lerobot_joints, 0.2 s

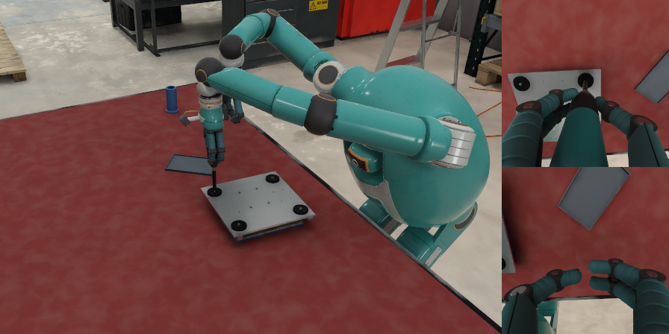R joints 78 111 -32 127 -68 90 -45, 385 -347 139, 0 0 -100, 0 -100 0, 8, tips 0 -13 129, 12 12 130, -12 12 130. L joints 139 10 -79 41 -76 98 -38, 544 -144 162, -1 2 -100, -17 -99 -2, 22, tips 0 20 145, 12 -18 146, -12 -21 146. Torso joints 326. Base. Camera 1090 1040 913, -42 -75 -52, -88 48 2
{"right_j1.pos": 77.6, "right_j2.pos": 111.4, "right_j3.pos": -31.7, "right_j4.pos": 126.6, "right_j5.pos": -67.5, "right_j6.pos": 90.5, "right_j7.pos": -45.0, "right_grip.pos": 6, "right_thumb_x.pos": 0.0, "right_thumb_y.pos": -13.0, "right_thumb_z.pos": 129.2, "right_index_x.pos": 11.5, "right_index_y.pos": 11.7, "right_index_z.pos": 130.3, "right_middle_x.pos": -11.5, "right_middle_y.pos": 11.9, "right_middle_z.pos": 130.4, "left_j1.pos": 139.4, "left_j2.pos": 10.4, "left_j3.pos": -78.9, "left_j4.pos": 41.0, "left_j5.pos": -75.9, "left_j6.pos": 98.4, "left_j7.pos": -38.4, "left_grip.pos": 17, "left_thumb_x.pos": 0.0, "left_thumb_y.pos": 19.6, "left_thumb_z.pos": 145.3, "left_index_x.pos": 11.5, "left_index_y.pos": -17.6, "left_index_z.pos": 145.8, "left_middle_x.pos": -11.5, "left_middle_y.pos": -20.6, "left_middle_z.pos": 145.9, "t1.pos": 326.2, "forward.pos": 0.0, "left.pos": 0.0, "turn_left.pos": 0.0}

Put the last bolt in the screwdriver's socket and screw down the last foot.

{"right_j1.pos": 77.6, "right_j2.pos": 111.4, "right_j3.pos": -31.6, "right_j4.pos": 126.6, "right_j5.pos": -67.6, "right_j6.pos": 90.5, "right_j7.pos": -45.0, "right_grip.pos": 6, "right_thumb_x.pos": 0.0, "right_thumb_y.pos": -13.3, "right_thumb_z.pos": 129.1, "right_index_x.pos": 11.5, "right_index_y.pos": 11.2, "right_index_z.pos": 130.2, "right_middle_x.pos": -11.5, "right_middle_y.pos": 11.8, "right_middle_z.pos": 130.3, "left_j1.pos": 139.6, "left_j2.pos": 9.8, "left_j3.pos": -79.0, "left_j4.pos": 39.9, "left_j5.pos": -76.1, "left_j6.pos": 98.7, "left_j7.pos": -38.8, "left_grip.pos": 6, "left_thumb_x.pos": 0.0, "left_thumb_y.pos": -12.4, "left_thumb_z.pos": 128.8, "left_index_x.pos": 11.5, "left_index_y.pos": 4.5, "left_index_z.pos": 136.2, "left_middle_x.pos": -11.5, "left_middle_y.pos": 8.4, "left_middle_z.pos": 132.8, "t1.pos": 326.2, "forward.pos": 0.1, "left.pos": -0.1, "turn_left.pos": 0.0}
